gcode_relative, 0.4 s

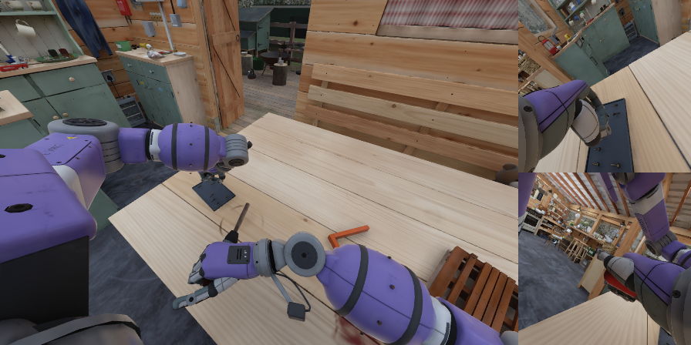R 182 202 94, -40 42 -81, -42 70 58, 0, tips 67 95 79, 21 42 81, 4 38 76, -12 36 69. L 425 435 42, -2 7 -100, 20 -98 -7, 0, tips 18 -41 106, 19 -53 108, 7 -45 63, -10 -43 56. Base. Head 36 44. Camera 168 48 507, 59 42 -69, 58 -81 0

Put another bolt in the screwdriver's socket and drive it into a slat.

T2 G91 G1 X4.9 Y-26.7 Z27.0 A-0.3 B3.0 C-24.9 S0.0
